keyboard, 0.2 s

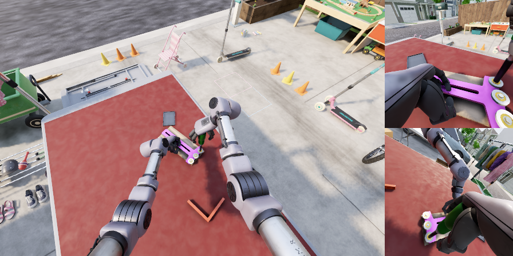R 49 701 372, 0 100 -4, -99 0 -12, 62, tips 15 8 124, 24 85 125, 5 85 125, -11 40 66, -27 37 59. L -79 850 391, 49 86 -12, -10 -9 -99, 5, tips 16 -32 108, 22 -60 109, 5 -44 74, -11 -40 66, -27 -38 59. Base. Head 0 58. Camera 1627, 0 85 53, 100 0 0

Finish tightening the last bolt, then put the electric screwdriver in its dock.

-
